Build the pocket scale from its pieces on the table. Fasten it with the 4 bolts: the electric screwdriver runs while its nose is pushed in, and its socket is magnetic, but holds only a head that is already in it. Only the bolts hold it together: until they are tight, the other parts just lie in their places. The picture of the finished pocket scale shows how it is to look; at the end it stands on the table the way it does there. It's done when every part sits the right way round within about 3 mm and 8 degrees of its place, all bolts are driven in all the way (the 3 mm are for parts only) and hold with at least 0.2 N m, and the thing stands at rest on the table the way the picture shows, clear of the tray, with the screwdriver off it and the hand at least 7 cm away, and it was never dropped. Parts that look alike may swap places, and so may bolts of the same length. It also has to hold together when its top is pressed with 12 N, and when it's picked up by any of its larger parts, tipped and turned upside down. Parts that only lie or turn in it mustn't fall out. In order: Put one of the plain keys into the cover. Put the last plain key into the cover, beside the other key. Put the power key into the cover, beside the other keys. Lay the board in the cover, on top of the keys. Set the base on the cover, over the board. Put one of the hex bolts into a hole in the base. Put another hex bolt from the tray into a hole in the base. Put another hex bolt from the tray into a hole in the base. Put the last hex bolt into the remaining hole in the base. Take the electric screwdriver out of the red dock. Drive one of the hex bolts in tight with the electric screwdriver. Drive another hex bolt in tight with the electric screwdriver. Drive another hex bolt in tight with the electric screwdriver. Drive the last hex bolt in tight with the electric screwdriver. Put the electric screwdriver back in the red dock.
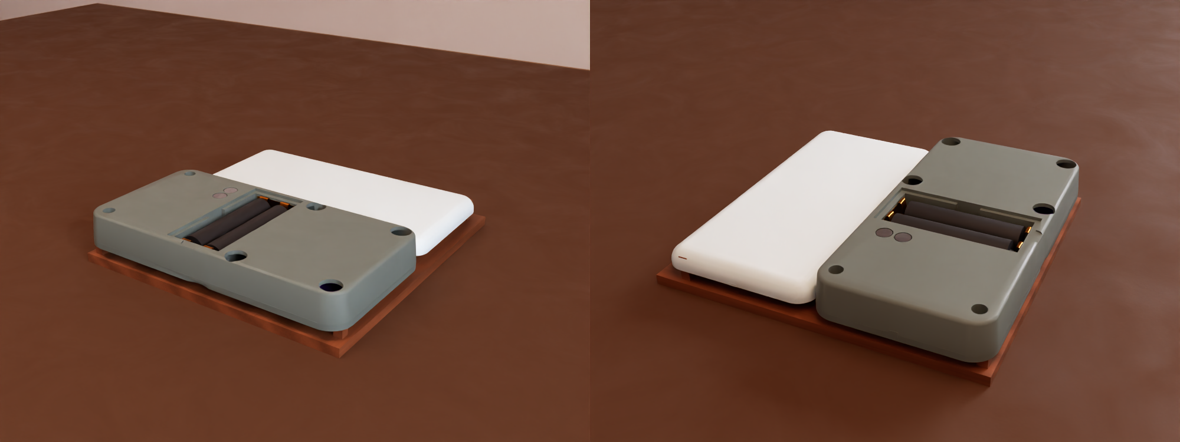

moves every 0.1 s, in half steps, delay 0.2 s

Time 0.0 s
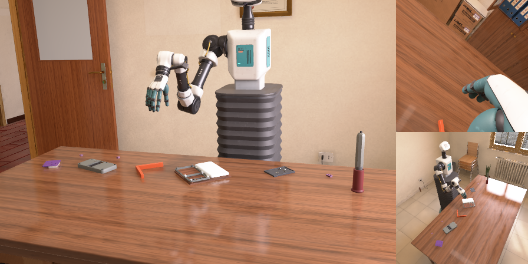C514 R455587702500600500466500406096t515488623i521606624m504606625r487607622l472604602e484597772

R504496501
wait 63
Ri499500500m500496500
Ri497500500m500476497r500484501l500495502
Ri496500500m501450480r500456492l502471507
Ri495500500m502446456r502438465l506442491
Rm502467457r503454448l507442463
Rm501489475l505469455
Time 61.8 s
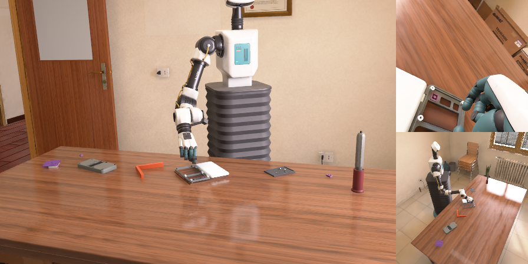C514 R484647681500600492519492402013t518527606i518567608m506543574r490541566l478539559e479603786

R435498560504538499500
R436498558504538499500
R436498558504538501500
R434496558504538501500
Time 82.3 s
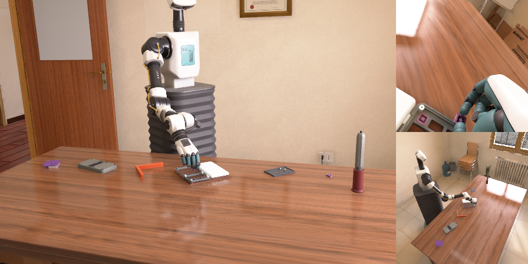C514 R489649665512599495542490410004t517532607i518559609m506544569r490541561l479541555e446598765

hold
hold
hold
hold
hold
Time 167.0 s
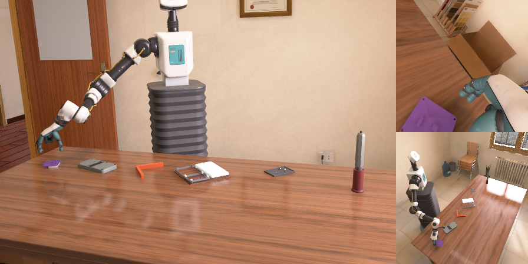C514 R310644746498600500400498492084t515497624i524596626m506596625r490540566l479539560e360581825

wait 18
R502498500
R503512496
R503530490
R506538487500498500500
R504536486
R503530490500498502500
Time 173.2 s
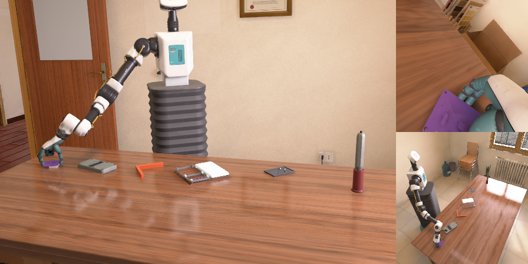C514 R311660741498600500400498490070t515503624i523588625m506588625r490540566l479539560e372590814

Ri500495500m500495499r500500497l501500497
Rr500500497l500500498
Rr500500497l500500498
Rt500508500m500496500r500500497l500500498
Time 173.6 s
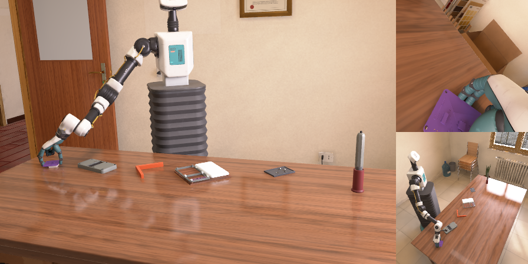C514 R311660741498600500400498490068t515504624i524588625m506587625r490540563l479539556e373590814

Rl500501498
Rr500501498
Rl500501499
Rl500501499
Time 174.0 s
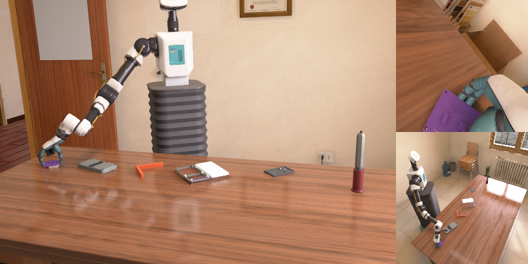C514 R311660741498600500400498490068t515504624i524587625m506587625r490540559l479540553e373590814

Rr499501499
Rt501508500
Rr500501499
Rr500501499
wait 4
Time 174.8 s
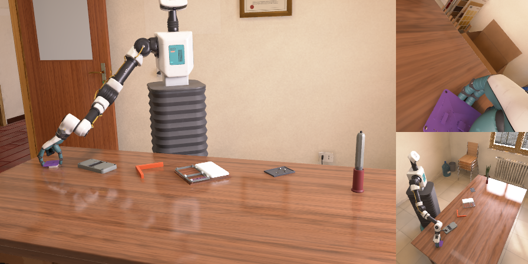C514 R311660741498600500400498490068t515504624i524587625m506587625r490542557l478541552e372590814

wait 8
R502488502
R502464502
R506438499498498500500
R520430489498490500500
R537440477500482500500
R556464461502472500500
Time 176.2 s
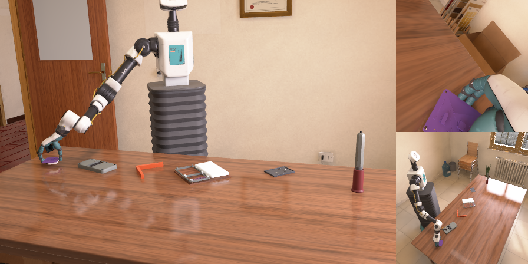C514 R311654741498600500401498490068t515504624i524587625m506587625r490542557l478541552e369588818

R569484451500466500500
R578496448500464498500
R580496448500462500500
R578496448500462500500
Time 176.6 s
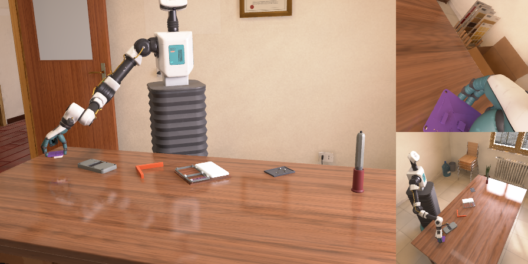C514 R320646735497600500403497475068t515504624i524587625m506587625r490542557l478541552e368588820

R575496450498462500500
R576496448498462500500
R576496448500464500500
R578496446500464500500
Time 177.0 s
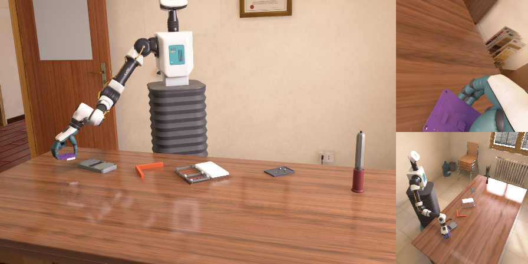C514 R338646723498600499416498447068t515504624i524587625m506587625r490542557l478541552e375593817

R580494448500462500500
R579492450498462500500
R577492450498464498500
R576494448500464498500t500508500
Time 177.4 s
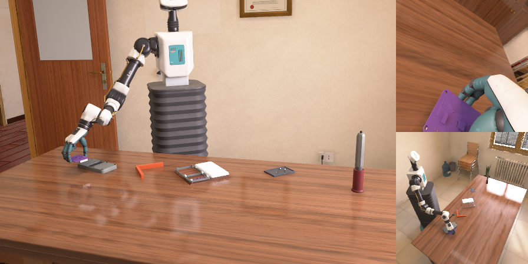C514 R352646713498600499430498428068t515504624i524587625m506587625r490542557l478541552e384596810

R576494448500464500500
R574494447498464500500
R571492451498464500500
R562492458500468500500
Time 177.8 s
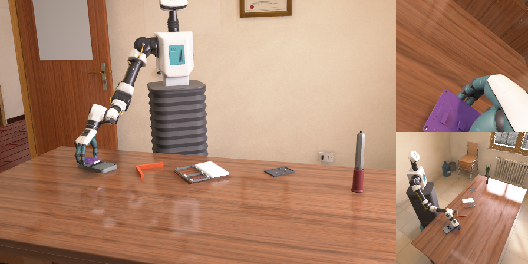C514 R370645700499600498456498410068t515504624i524587625m506587625r490542557l478541552e394596802

R553494465500474500500
R542494471498480500500
R533492476498484500500
R518492488
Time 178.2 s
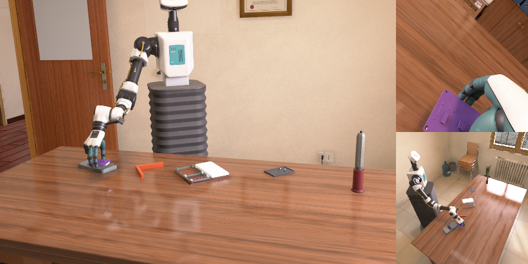C514 R383645690499600498477498403068t515504624i524587625m506587625r490542557l478541552e402592794

hold
hold
hold
R502496502
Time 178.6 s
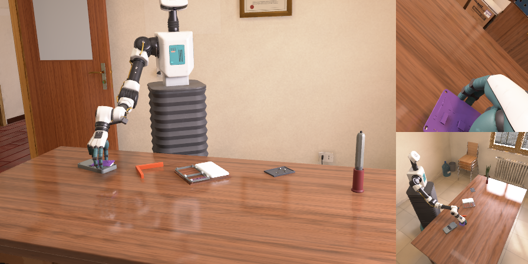C514 R387644687500600498484498401068t515504624i524587625m506587625r490542557l478541552e404591790

R502496502500498500500
B500500505
B500500515
B499499529
B499498541
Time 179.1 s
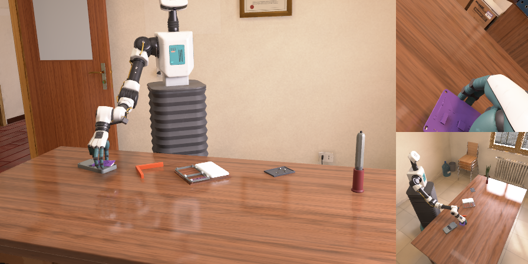C514 R389644686500600498486498401068t515504624i524587625m506587625r490542557l478541552e405590790

B498498554
R502496502 B498498563
B498498570
B499498572
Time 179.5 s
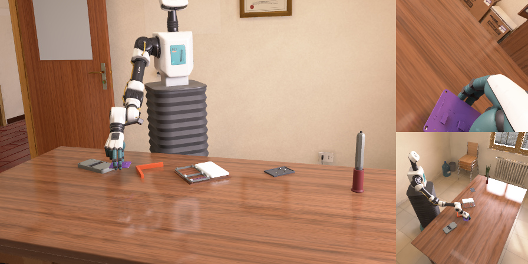C514 R412644677500600498500498400068t515504624i524587625m506587625r490542557l478541552e412590784

B498498575
B498497574
B498497569
B499498563
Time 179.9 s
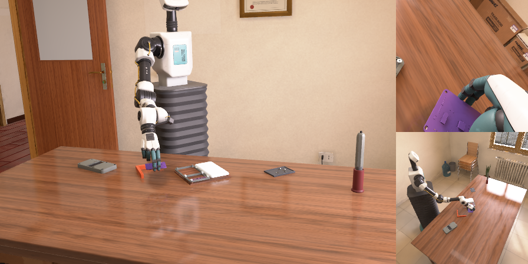C514 R452644671501600498522498402068t515505624i524587625m506587625r490542557l478541552e428590775

B499499553
B499499541
B499499529
Rm500495499 B500499515
